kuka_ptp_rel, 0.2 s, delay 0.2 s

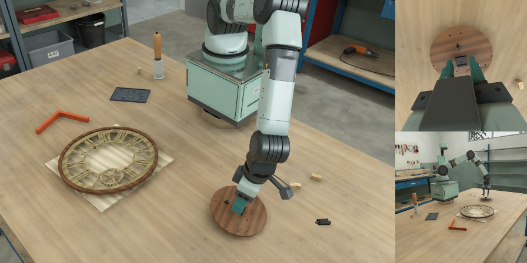R joints -61 61 -13 89 2 38 122, 343 343 51, 6 -21 -98, -95 -32 1, 40. Camera 889 697 791, -57 -54 -62, -70 71 2

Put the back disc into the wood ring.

PTP_REL {A1 0.20, A2 0.54, A3 0.12, A4 0.05, A5 -0.13, A6 -0.70, A7 -0.44}
